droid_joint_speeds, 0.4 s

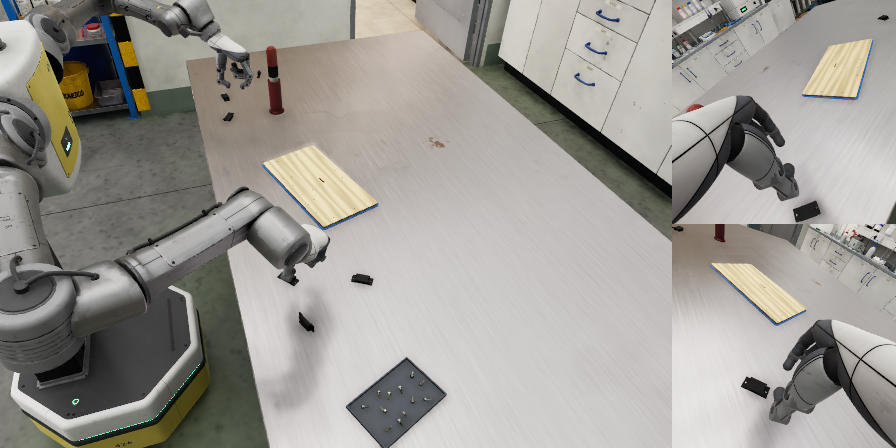R joints 25 87 -32 115 103 -48 -9, 539 -395 56, -13 17 -98, 77 63 1, 15, tips 16 29 122, 17 73 124, 7 47 80, -10 43 71. L joints 33 85 -35 135 73 -52 38, 530 287 121, -7 -16 -98, -89 45 -1, 15, tips 16 -29 122, 17 -73 124, 7 -47 80, -11 -44 71. Torso joints 594. Base. Camera 406 -1070 794, 22 70 -67, 95 -30 0

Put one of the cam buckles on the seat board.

[0.00, 0.00, 0.00, 0.00, 0.00, 0.00, 0.00, 0.85, 0.000, 0.000, 0.000, 0.000, 0.000, 0.000, 0.000, 0.000, 0.000, 0.000, 0.000, 0.000, -0.40, 0.21, -0.01, -0.22, 0.36, 0.50, -0.72, 0.85, 0.000, 0.000, 0.000, 0.000, 0.000, 0.000, 0.000, 0.000, 0.000, 0.000, 0.000, 0.000, 0.000, 0.000, 0.000, 0.000]
